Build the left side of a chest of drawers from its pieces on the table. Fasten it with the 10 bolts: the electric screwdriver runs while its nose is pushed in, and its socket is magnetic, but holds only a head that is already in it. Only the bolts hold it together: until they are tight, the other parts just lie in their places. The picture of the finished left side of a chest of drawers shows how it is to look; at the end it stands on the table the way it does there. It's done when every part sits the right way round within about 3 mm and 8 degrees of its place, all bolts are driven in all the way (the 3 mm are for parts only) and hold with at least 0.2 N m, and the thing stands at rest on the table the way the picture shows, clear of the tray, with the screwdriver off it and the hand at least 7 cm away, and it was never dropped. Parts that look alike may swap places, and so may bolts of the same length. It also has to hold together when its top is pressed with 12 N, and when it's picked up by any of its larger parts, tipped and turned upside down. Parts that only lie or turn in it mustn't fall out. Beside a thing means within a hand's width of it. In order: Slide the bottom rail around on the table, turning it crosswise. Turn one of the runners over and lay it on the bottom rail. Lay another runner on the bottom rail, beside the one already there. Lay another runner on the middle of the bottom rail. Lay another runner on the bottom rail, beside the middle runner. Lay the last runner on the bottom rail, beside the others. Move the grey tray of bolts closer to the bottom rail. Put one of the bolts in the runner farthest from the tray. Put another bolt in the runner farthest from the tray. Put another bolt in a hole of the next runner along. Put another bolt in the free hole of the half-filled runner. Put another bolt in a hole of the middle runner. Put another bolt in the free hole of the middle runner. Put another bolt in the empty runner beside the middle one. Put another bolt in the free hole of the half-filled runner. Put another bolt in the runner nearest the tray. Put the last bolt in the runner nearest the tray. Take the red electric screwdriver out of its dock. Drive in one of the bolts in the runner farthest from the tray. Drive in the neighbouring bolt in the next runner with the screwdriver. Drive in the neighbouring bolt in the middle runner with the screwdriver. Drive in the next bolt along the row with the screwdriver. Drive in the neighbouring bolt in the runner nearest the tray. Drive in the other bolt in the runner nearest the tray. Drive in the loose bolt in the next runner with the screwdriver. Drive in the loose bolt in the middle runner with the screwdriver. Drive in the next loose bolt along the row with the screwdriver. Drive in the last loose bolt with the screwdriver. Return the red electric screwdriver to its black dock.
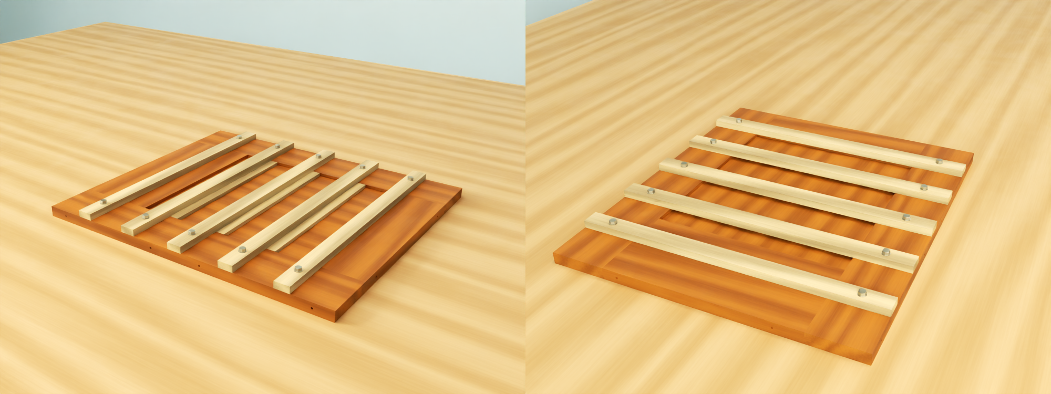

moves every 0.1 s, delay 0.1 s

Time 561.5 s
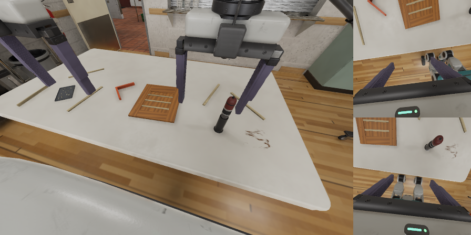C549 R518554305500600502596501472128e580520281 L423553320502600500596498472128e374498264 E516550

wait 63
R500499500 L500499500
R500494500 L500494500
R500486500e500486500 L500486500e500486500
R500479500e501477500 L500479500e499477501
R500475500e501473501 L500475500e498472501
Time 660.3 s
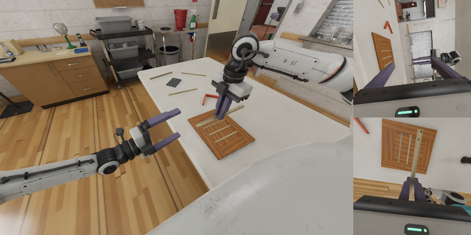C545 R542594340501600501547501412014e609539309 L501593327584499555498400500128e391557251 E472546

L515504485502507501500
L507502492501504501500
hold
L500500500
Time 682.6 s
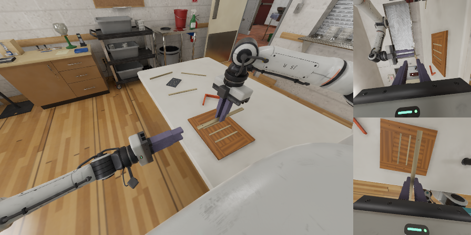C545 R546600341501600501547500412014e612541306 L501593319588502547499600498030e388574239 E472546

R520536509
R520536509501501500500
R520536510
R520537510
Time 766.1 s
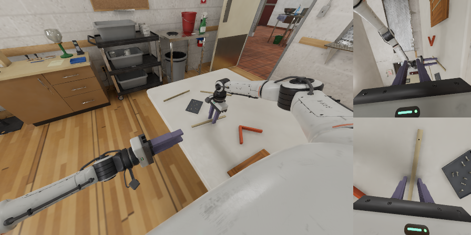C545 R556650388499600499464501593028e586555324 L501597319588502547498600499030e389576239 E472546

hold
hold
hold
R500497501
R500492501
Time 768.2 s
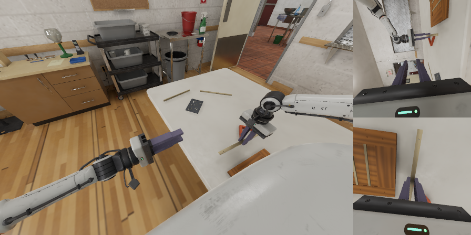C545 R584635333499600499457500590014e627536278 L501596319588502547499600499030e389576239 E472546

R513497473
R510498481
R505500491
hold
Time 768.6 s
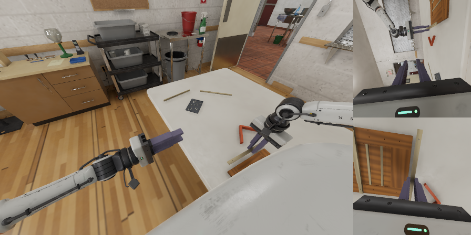C545 R589634324499600499456501590014e628533270 L501596319588502547499600499030e389575239 E472546

hold
hold
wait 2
B496500500
B486500501
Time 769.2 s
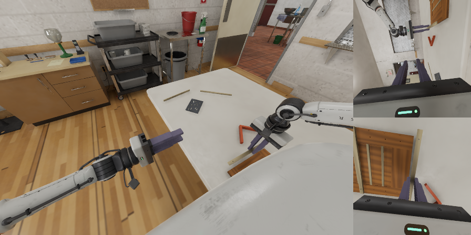C545 R589634324499600498456501590014e629533269 L501596319588502547498600499030e389575238 E472546

B471500501
R500499499 L500499498 B457500502
B447500502
R499499500 L499499499 B443500503
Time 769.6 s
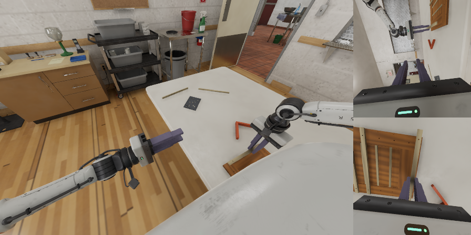C546 R589634324499600498456501590014e629533270 L501596319588502547499600499030e389575238 E472546

B443500503
R499500501500499500500 B448500503
R500500500 B458500502
R501501500500500500500 L500501501 B471500501
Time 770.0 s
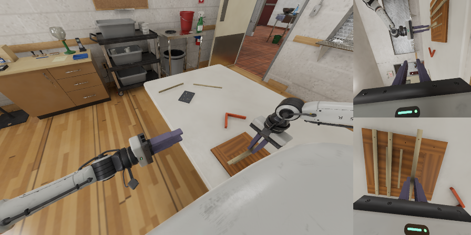C545 R588634325499600499455501590014e628533271 L501595319588502547498600499030e389575239 E472546

L500501502 B486500500
R501500501 L501501502
R501500500
hold
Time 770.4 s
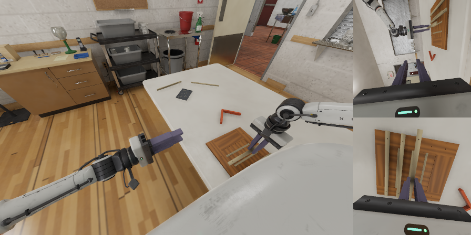C545 R589634325499600499455500589014e628533270 L501596319588502547498600499030e389576239 E472546

R500500499
hold
hold
hold
hold
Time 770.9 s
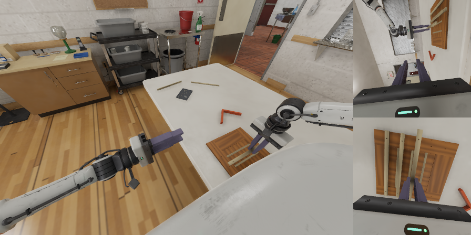C545 R589634324499600499455501590014e628533270 L501596319588502547498600499030e389576239 E472546

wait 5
R500502500
R500506500
R500512500
R500518500
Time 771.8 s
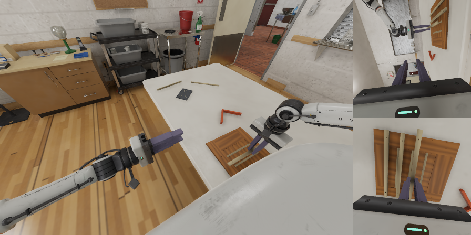C545 R589636324499600498456501590014e628533270 L501596319588502547498600499030e389576239 E472546

R500520499
R500516499
R500509500
R500503500
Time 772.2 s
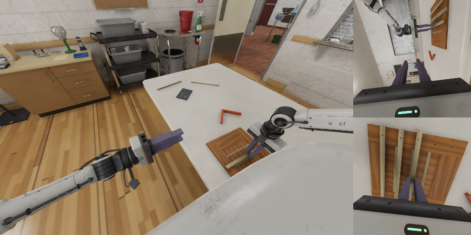C545 R589643324499600498456501590014e628534274 L501596319588502547498600499030e389575239 E472546

R500501500
hold
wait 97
R501501500
R501503500
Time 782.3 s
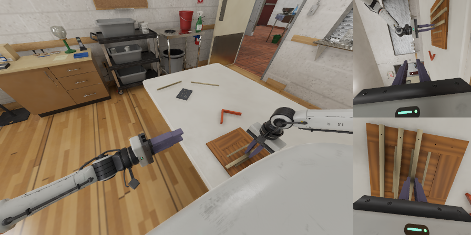C545 R589644324499600499456501590014e627534275 L501596319588502547498600499030e389576239 E472546

R500504500
R500503500
R500503501
R500503501
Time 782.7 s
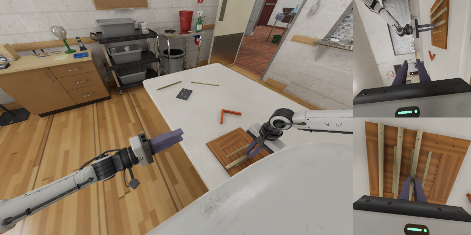C545 R589645324499600499455501590014e627534276 L501596319588502547498600499030e389576239 E472546

R500503500
R500502499
R500502500
R500503500
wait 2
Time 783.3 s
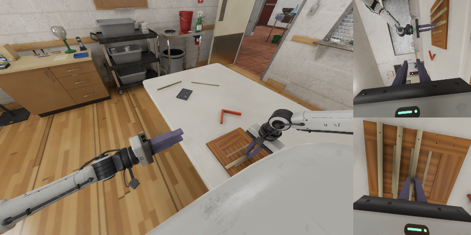C545 R589646324499600499456501590014e627535277 L501596319588502547499600499030e389576239 E472546

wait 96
R500503500500500500514
R500503500500500500513
hold
hold
hold
hold
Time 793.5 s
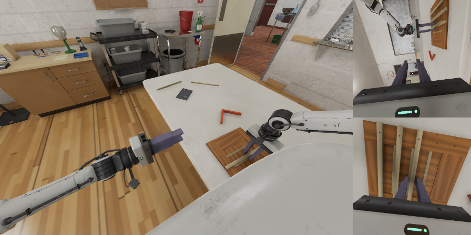C545 R589646324499600498456501590027e627535277 L501596319588502547499600499030e389576239 E472546

R500501500
R500498500
R501493500500500500510
R503487501500501500500
R507483503500503500500
R515482505500506500500
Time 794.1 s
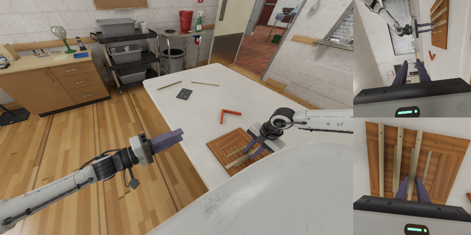C545 R590643324499600499456501590027e627534275 L501596319588502547498600499030e389575239 E472546

R524483508500510500500e503498483
R531486510500513500500
R537488512500515500500
R540487514500516500500
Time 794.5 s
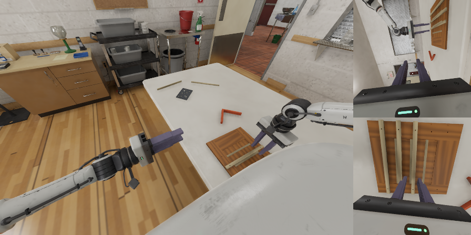C545 R599636327499600499469501595037e629532268 L501595319588502547498600499030e389575239 E472546

R541487514500517500500
R540488514500516500500e501503497
R539489513500515500500
R539489513500515499500
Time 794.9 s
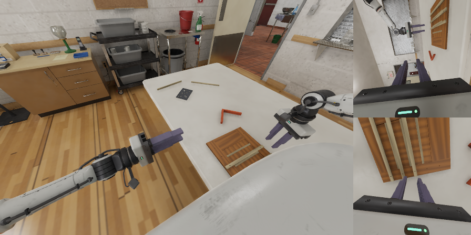C545 R617630333498600499493501600037e629532266 L501595319588502547498600499030e389575239 E472546

R538488512500515499500
R535489511500514499500
R530491510500512499500
R521494507500508500500e500505505
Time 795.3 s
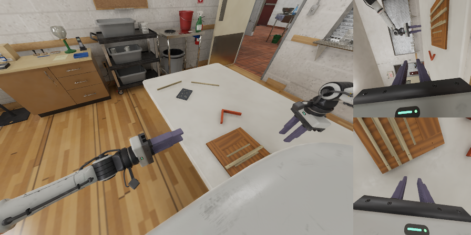C545 R634625339498600499516501599037e629533268 L501596319588502547498600499030e389576239 E472546

R512497504500505500500
R506499502
hold
hold
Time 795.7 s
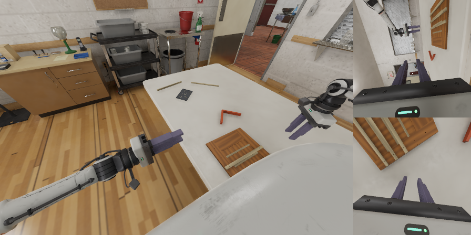C545 R640625341498600499524502597037e629535270 L501597319588502547498600499030e389576239 E472546

hold
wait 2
B503500500
B508500500
B515500500
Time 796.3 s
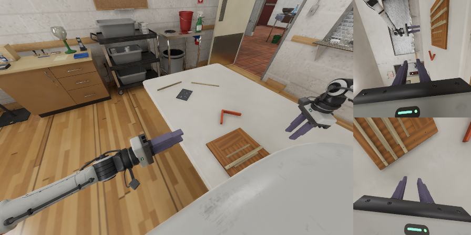C545 R640625341498600499524501597037e628535270 L501597319588502547498600499030e389576240 E472546

B522500500
B529500500
B535500499
R500500500 B540500499
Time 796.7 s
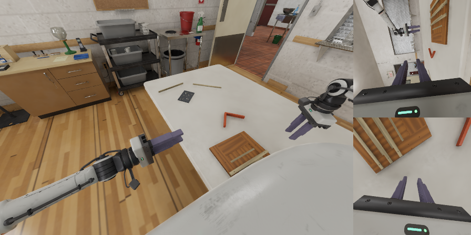C545 R640625341498600499524501597037e629535270 L501597319588502547498600499030e389576239 E472546

B546500499
B551500500
B556500500
B560500500
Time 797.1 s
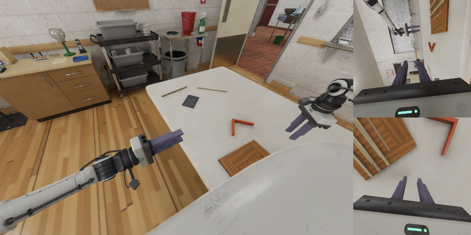C545 R640625341498600499524501597037e627535272 L501597319588502547498600499030e388576242 E472546

B563500499
B566500499
L501500500 B569500499
B571500499
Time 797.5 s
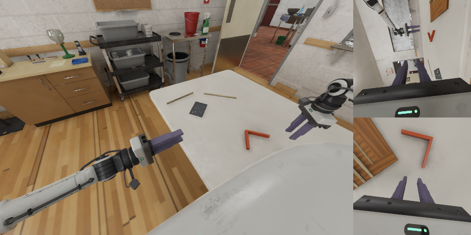C545 R640625341498600499524501597037e629535269 L501597319588502547498600499030e389576239 E472546

B571500499
B572500499
L500500500 B572500499
L499500500 B571500500
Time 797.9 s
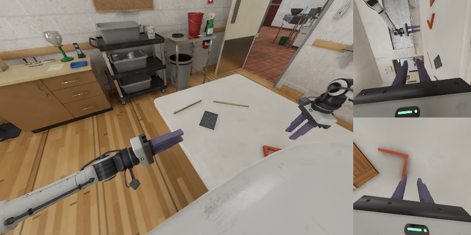C545 R640625341498600499524502597037e629535270 L501597319588502547498600499030e389576239 E472546

L499500500 B569500500
R500500500 B568500499
R501500499 L501500500 B565500499
B561500499
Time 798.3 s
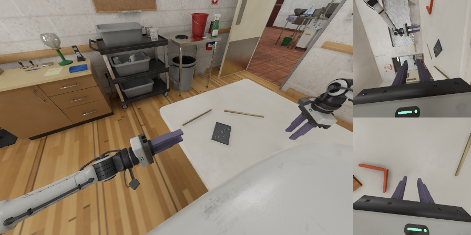C545 R640625341498600499524502597037e627535272 L501597319588502547498600499030e388576242 E472546

B557500499
R499500500 L500500499 B553500500
B549500500
L499500500 B543500500
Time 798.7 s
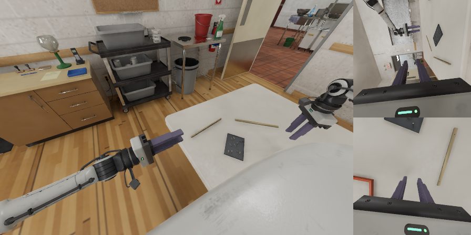C545 R640625340498600499524502597037e628535272 L501597319588502547498600499030e388576241 E472546

B537500499
B531500499
B525500500
B519500500
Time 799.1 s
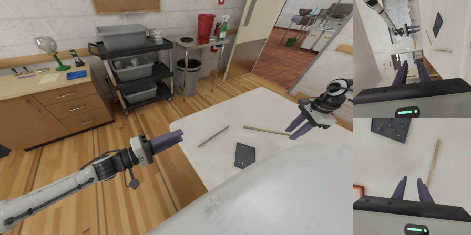C545 R640625340498600499524502597037e629535269 L501597319588502547498600499030e389576239 E472546

B512500500
hold
hold
hold
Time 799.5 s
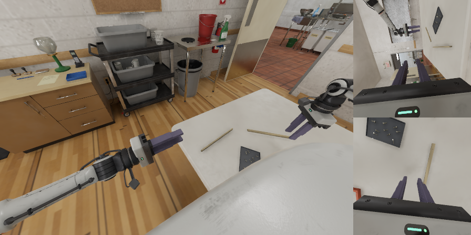C546 R640625340498600499524502597037e629535269 L501597319588502547498600499030e389576238 E472546

hold
hold
hold
hold
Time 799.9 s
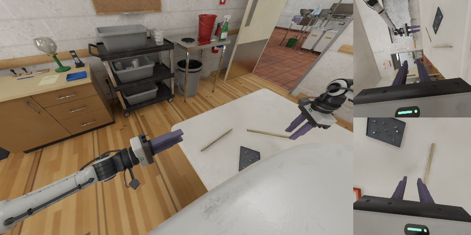C545 R640625341498600499524502597037e629535269 L501597319588502547498600499030e389576239 E472546

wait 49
R501503503
R503509510
R505517520
R508526528
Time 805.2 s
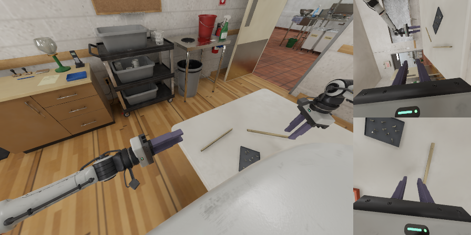C545 R641628344498600499524502597037e628537275 L501597319588502547498600499030e389576239 E472546

R509531532
R509531530
R507528524501499499500
R504524514
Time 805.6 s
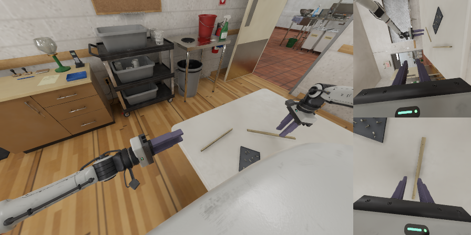C545 R644639355497600498524502597037e622541290 L501597319588502547498600499030e389576239 E472546

R502519505
R501514501
R501511500
R500507500
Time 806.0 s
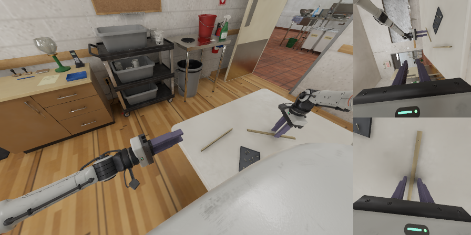C545 R645648359498600499523501597037e617545298 L501597319588502547498600499030e389576239 E472546

R500504500
hold
hold
hold
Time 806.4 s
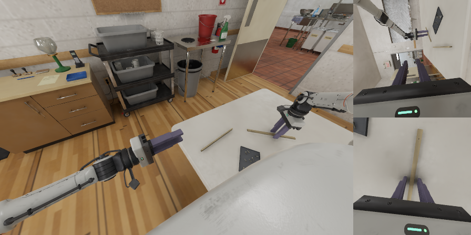C545 R645650359498600499523501597037e617546299 L501597319588502547498600499030e389576239 E472546

R500500500
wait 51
R500500500500500500464
hold
hold
hold
hold
hold
hold
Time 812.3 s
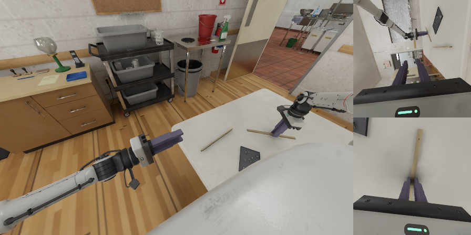C545 R645650359498600499523501597014e617546299 L501597319588502547498600499030e389576239 E472546

hold
R500498500
R500495500
R498489499
R496483497500499500500
R491481493500497500500
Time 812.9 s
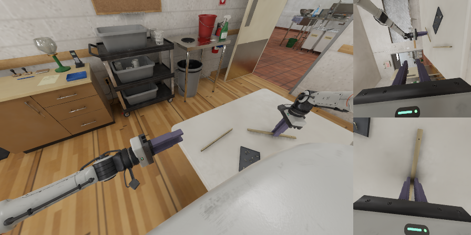C545 R645646358499600499523501597014e619544296 L501597319588502547498600499030e389576239 E472546

R482484487500493500500
R472488481500490500500
R463492476500487501500e513492469
R459495473499485501500
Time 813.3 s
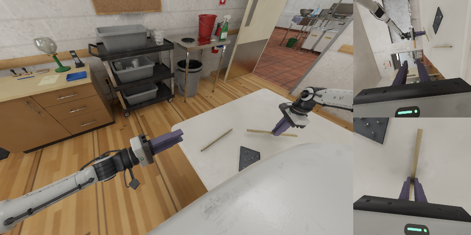C545 R637640353499600500514500599014e624540286 L501597319588502547499600499030e389576239 E472546

R458496473499485501500
R458496473499485501500e506494478
R459497472499485501500
R459496472499485501500
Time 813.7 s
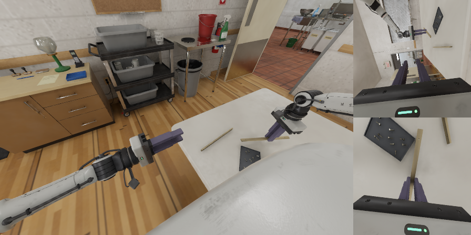C545 R617637341499600500489500599014e628535273 L501596319588502547499600499030e389576239 E472546

R459496472499485501500
R460496472499485500500e502497489
R462496474500486500500
R468496479500488501500
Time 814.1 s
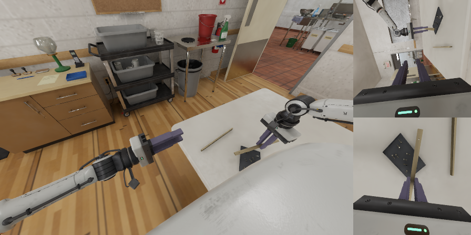C545 R601636330500600499469501595014e629533269 L501596319588502547499600499030e389576239 E472546

R477498485499492501500
R486499491499495501500
R494499496
hold
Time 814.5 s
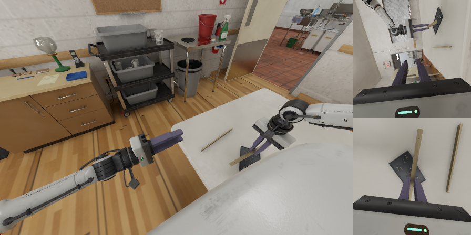C545 R590634323499600499456501590014e629532268 L501596319588502547498600499030e389576239 E472546

hold
hold
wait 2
B498500500
B492500500
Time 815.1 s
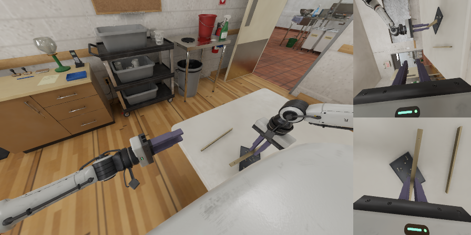C545 R590634323499600499456501590014e629532268 L501596319588502547498600499030e389576239 E472546

B484500500
B477500501
B470500501
R500500500 B464500501
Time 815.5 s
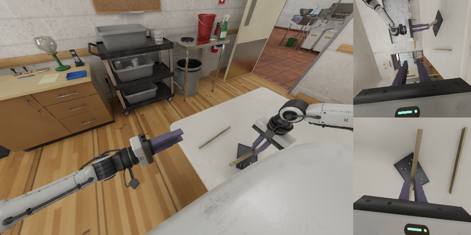C545 R590634323499600498456501590014e629532268 L501596319588502547498600499030e389576239 E472546

B458500500
B452500501
B446500501
B442500501
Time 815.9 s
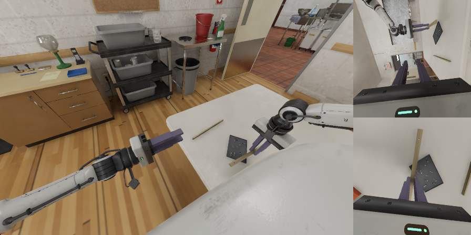C546 R590634323499600498456501590014e630532265 L501596319588502547499600499030e391576236 E472546

B438500501
R499500500 L499500500 B435500501
B432500501
B431500501
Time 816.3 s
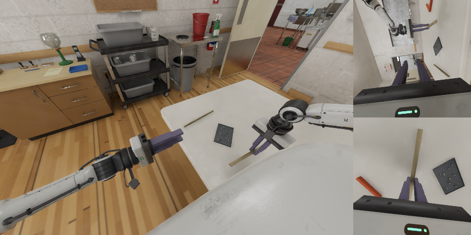C545 R590634323499600499456501590014e629532268 L501596319588502547499600499030e389576239 E472546

B429500502
R500500501 B429500502
B429500501
B430500501
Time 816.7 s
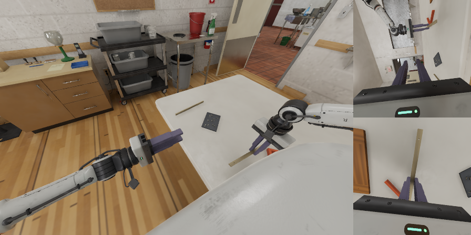C545 R590634323499600499456501590014e629532268 L501596319588502547498600499030e389576239 E472546

R500500500 B432500501
B434499501
B437499501
B442500502
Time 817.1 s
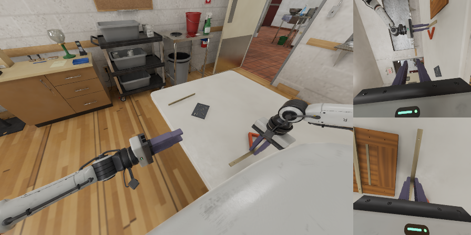C545 R590634323499600499456501590014e630532265 L501596319588502547499600499030e391576236 E472546

B446500501
B451500501
B457500501
R500500500 B463500501
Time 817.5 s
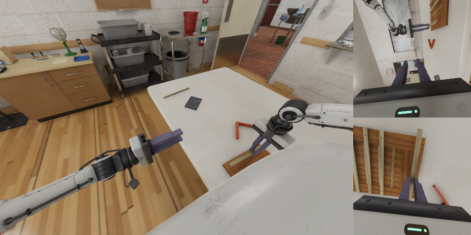C545 R590634323499600499456501590014e629532266 L501596319588502547498600499030e390576237 E472546

B470500500
R501500500 L501500500 B476500500
B483500500
B490500501
